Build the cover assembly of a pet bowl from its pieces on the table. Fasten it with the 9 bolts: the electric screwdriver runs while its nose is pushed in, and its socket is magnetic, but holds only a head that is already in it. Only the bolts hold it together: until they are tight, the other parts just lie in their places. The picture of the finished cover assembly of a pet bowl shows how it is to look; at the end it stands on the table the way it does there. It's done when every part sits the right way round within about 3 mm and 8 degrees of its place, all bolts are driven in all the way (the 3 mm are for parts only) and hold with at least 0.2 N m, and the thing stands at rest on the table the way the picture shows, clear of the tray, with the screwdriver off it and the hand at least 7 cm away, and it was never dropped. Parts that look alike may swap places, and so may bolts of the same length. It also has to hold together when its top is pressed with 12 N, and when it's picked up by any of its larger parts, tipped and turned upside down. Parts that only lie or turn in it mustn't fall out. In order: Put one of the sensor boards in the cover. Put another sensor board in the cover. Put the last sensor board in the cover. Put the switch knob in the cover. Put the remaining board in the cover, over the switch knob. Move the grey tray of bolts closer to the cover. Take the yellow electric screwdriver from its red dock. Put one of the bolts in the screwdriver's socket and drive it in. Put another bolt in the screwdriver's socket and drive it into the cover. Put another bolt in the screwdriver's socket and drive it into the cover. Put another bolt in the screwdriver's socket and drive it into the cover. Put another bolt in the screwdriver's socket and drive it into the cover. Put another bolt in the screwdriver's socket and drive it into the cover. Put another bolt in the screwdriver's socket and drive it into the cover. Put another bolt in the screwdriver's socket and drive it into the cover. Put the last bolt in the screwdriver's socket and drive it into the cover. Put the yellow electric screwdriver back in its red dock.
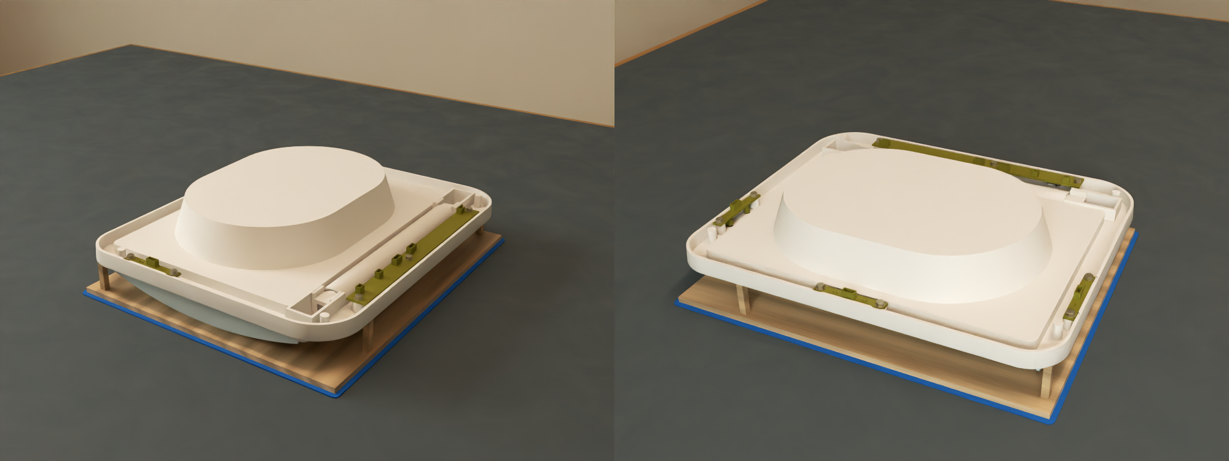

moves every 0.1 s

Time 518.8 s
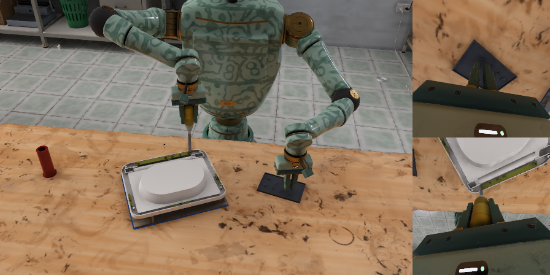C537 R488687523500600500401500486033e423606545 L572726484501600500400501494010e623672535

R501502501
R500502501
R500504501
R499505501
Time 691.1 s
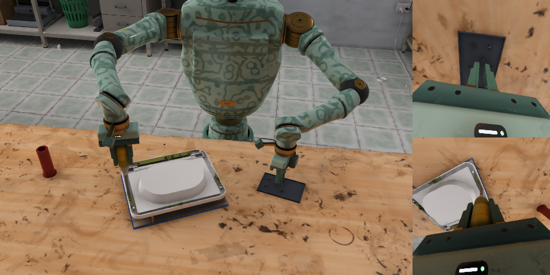C537 R441687470500600500401500486033e425626540 L566726492500600500550500586011e626661531

hold
R500500501
hold
hold
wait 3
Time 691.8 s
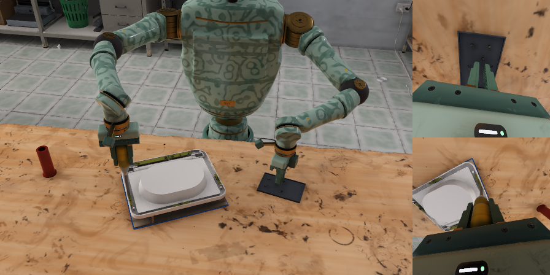C537 R441687470500600500401500486033e424626540 L566726492500600500550500586011e626661531

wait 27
R500501500
R500502500
R500504501
R500504501
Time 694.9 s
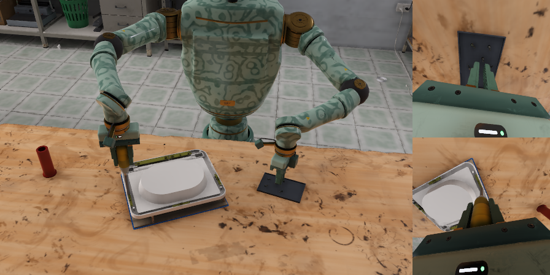C537 R442687470500600500401500486033e424626540 L566726492500600500550500586011e626661531

R500504501
R500504500
hold
hold
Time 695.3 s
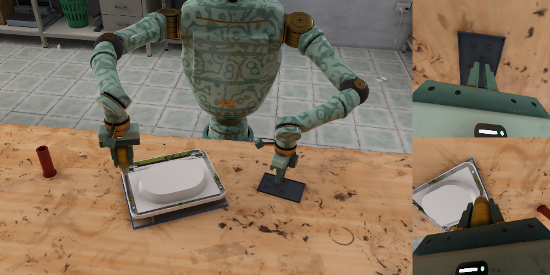C537 R442688470500600500401500486033e425626539 L566726492500600500550500586011e626661531

R500504501
hold
hold
hold
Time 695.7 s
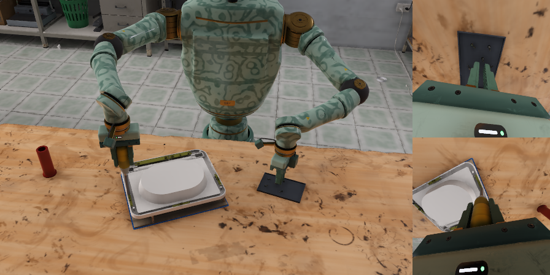C537 R442688470500600500401500486033e424626540 L566726492500600500550500586011e626661531

hold
R500504500
hold
hold
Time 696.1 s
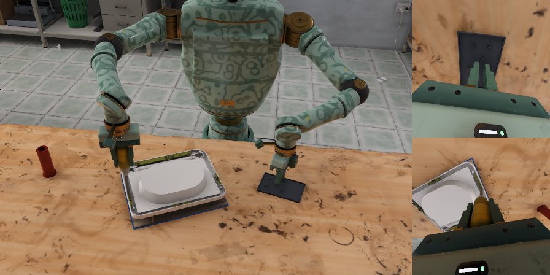C537 R442688470500600500401500486033e425626539 L566726492500600500550501586011e626661531

R500504501
hold
hold
R500504500
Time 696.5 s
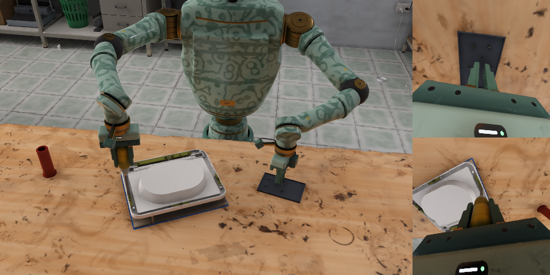C537 R442688470500600500401500486033e424626540 L566726492500600500550501586011e626661531

hold
hold
R500504501
hold
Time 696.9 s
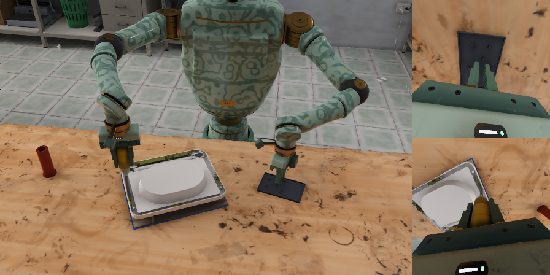C537 R442688470499600500401499486033e425627539 L566726492500600500550501586011e626661531

R500504500
hold
hold
hold
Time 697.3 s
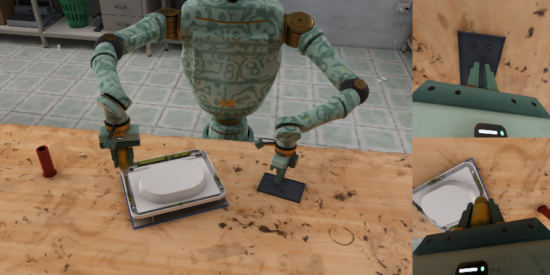C537 R442689470499600500401499486033e425627539 L566726492500600500550501586011e626661531

hold
hold
hold
R500501501
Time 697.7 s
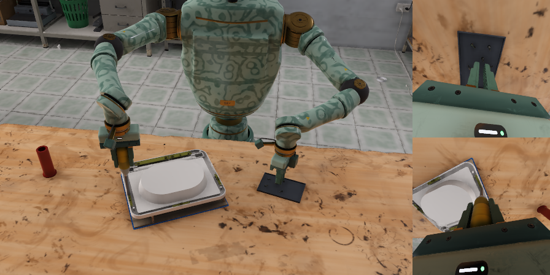C537 R442689470499600500401499485033e425627539 L566726492500600500550501586011e626661531

R500499501
R500499500
R500498500
hold
hold
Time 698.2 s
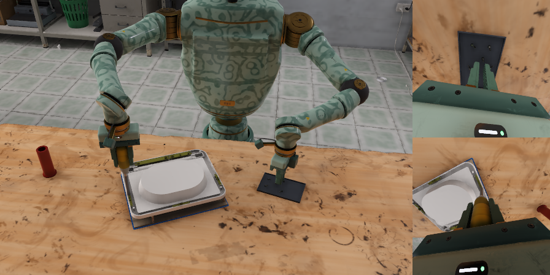C537 R442688470500600500401500486033e425626539 L566726492500600500550500586011e626661531

hold
hold
hold
hold
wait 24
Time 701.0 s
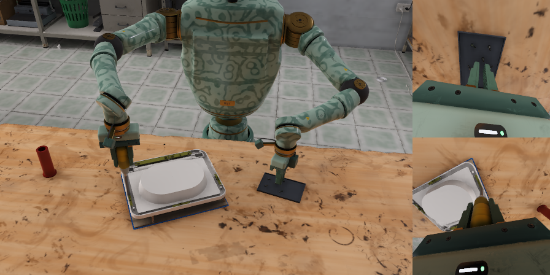C537 R442688470500600500401500486033e425626539 L566726492500600500550500586011e626661531

hold
hold
hold
hold
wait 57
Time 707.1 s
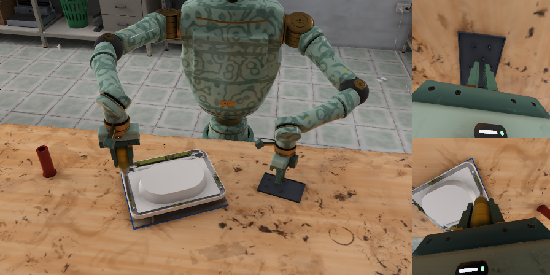C537 R442688470500600500401500486033e425626539 L566726492500600500550500586011e626661531

L500501501500499500500
L501504502500497500500
L501506502500496500500
L501507501500496500500
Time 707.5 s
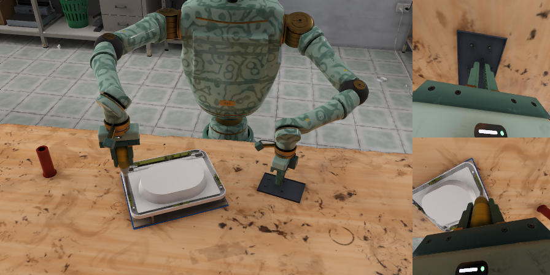C537 R442688470500600500401500486033e425626539 L566728492500600500547500588011e626661531

L500507500500497500500
L500505500
L499503501
L499502501
